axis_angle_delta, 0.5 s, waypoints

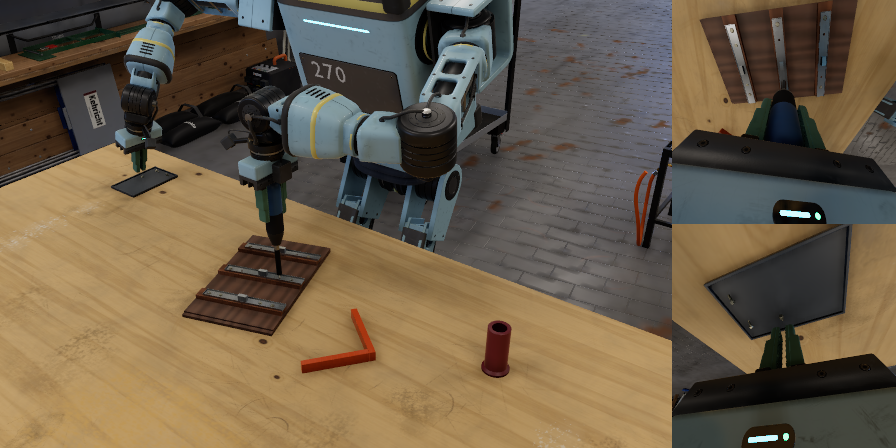R 265 -593 35, -3 -28 -96, 100 -10 0, 7. L 414 56 175, -1 0 -100, -100 1 1, 35. Base. Camera 1262 930 836, -66 -56 -50, -63 78 -3

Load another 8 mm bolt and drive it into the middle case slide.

right position: 0.0 0.0 0.0; rotation: 0.13 -0.99 -0.01 0.1; gripper: 0.8
left position: 0.0 0.0 -0.2; rotation: 0.43 -0.75 -0.50 0.1; gripper: 0.0
